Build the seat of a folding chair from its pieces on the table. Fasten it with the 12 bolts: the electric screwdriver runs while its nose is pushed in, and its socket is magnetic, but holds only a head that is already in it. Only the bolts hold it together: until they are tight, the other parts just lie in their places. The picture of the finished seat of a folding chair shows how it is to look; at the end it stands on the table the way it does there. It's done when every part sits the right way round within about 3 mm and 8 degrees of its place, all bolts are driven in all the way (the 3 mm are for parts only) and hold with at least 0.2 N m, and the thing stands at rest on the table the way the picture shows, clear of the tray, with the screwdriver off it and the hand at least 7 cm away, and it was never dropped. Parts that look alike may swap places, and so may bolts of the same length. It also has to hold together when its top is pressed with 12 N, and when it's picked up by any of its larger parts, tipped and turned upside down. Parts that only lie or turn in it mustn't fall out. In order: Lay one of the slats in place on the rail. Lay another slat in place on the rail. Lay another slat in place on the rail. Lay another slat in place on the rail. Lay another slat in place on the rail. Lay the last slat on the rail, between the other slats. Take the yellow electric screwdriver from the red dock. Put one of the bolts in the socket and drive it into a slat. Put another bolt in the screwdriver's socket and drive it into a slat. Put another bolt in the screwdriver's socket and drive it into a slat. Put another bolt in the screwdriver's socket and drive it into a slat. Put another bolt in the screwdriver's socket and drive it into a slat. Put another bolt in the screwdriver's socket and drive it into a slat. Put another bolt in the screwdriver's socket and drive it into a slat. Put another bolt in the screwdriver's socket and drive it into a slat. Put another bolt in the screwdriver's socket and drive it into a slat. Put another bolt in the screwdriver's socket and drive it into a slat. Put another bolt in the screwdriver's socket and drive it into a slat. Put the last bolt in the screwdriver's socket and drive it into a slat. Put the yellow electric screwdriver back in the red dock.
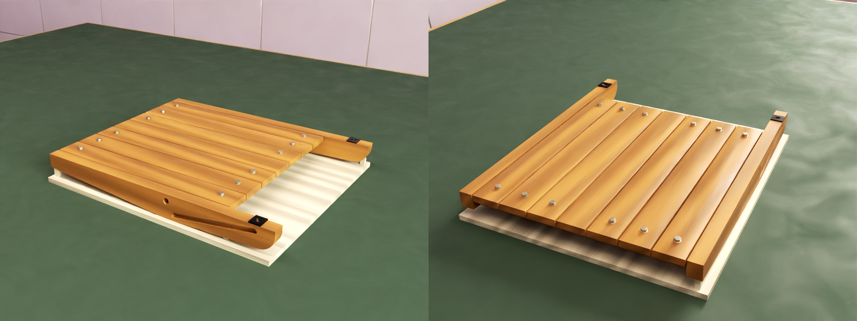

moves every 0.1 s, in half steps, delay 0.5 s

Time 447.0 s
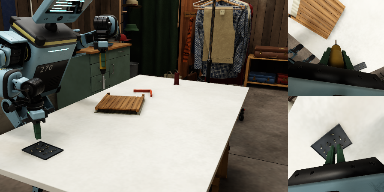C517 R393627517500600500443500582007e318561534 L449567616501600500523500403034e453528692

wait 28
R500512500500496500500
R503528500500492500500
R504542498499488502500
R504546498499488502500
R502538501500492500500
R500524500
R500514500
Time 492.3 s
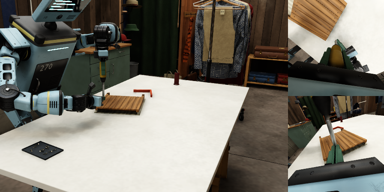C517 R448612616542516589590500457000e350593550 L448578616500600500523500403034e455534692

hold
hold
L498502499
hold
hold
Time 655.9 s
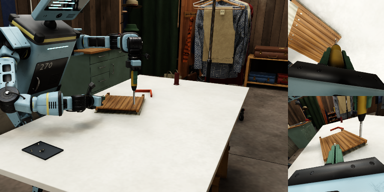C517 R448612617542516589591500458002e349597554 L489591629500600499530499405034e460544700

L422456474500504500500
L425452474500504500500
L424454475502504501500
L424458475500504500500e482472474
L440474483500504500500
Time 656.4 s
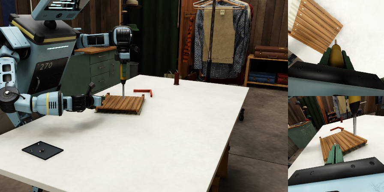C517 R448612617542516589591500458002e349597554 L468579622501600500527499404034e458538698

L462494491
L481508496
L494512498
L498514499
L498514499
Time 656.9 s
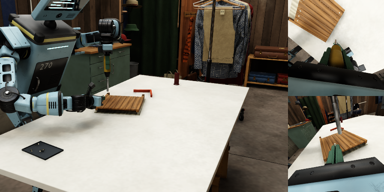C517 R448612617542516589591500458002e349597554 L451570616501600500523499403034e454532692

L500514500
L500516500
L499514502
L499510502
L499506502
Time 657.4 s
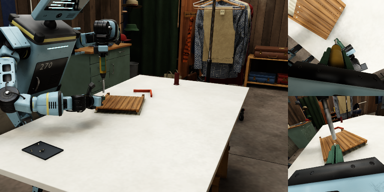C517 R448612617542516589591500458002e349597554 L448574616500600500523500403034e454534691

R500498500 L500506503
R500496500503500500500 L500508503
L500512500
L500512500
L499512502
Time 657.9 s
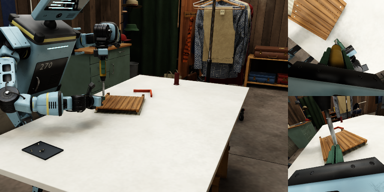C517 R448612617542516589591500458002e349597554 L448577616500600500523500403034e455536692

L499512502500500500500
L499512502
hold
hold
hold
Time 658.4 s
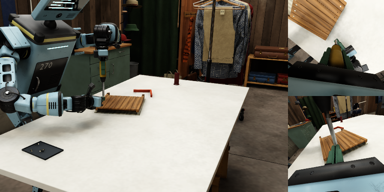C517 R448613617542516589591501457002e349597554 L448578616500600499523499403034e455537692

hold
R499496502501498498500 L501502498
L501498498
hold
L498502499
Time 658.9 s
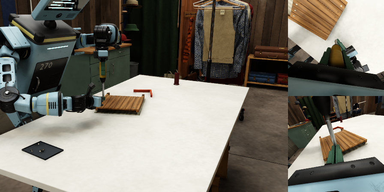C517 R448613616542516589590501457000e349597554 L448579616500600500523500403034e455537692

L500502497
R500500500500500500500 L500498500500500500500
hold
hold
hold
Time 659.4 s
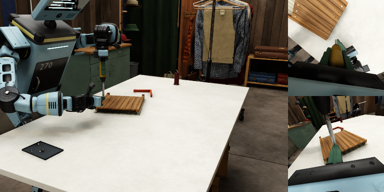C517 R448612616542516589590500457000e349597554 L448578616500600501523501403034e455537691

hold
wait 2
R494498491
R490496480
R489496474
R491498478
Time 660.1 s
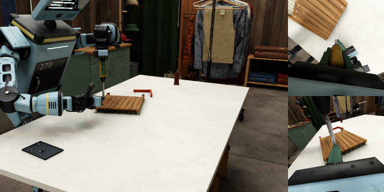C517 R448612616542516589590500457000e349597554 L448578616500600501523501403034e455537691

R494500488
hold
R498500499
hold
hold
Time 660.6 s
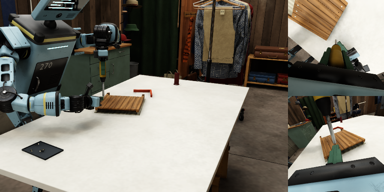C517 R446611612542516589590500457000e347596552 L448578616500600501523501403034e455537691

hold
hold
hold
hold
hold
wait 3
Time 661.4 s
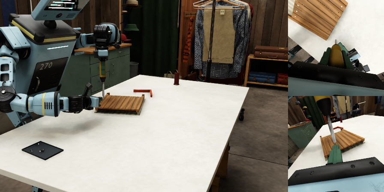C517 R446611611542516589590500457000e346596552 L448578616500600501523501403034e455537691

hold
hold
R500500500500500500515
hold
hold
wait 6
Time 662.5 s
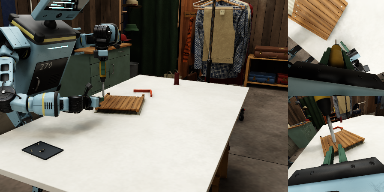C517 R446612611542516589590500457015e346596552 L448578616500600501523501403034e455537691

hold
L500488500
L500472500
R494498491 L514472505
R486498475 L540490517
R475502454494502508500 L561514528
R459510437483502520500 L574530535498500499500
R446516425476504529503 L578536536
R441518419471506533500 L581538533
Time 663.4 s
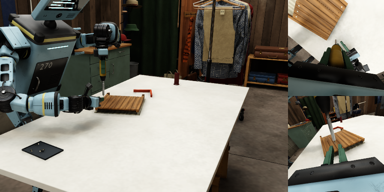C517 R445611610542516589591500457015e346596552 L449574617500600501523501403034e455535691

R438518416469506534495e456430462 L577536527497500500500e512516527
R442518414469508534500 L568534523
R443518415469510534500 L552524517
R443520420468512533500 L533516509
R444520418467512531500 L516506505
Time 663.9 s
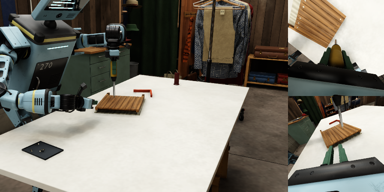C517 R434614593540538583588510453018e335584543 L468582625500600500523500403034e459540700

R443522415467514531500
R442520414467516531503
R442516414466516529500
R443514413465516527500
R443516413465518527496
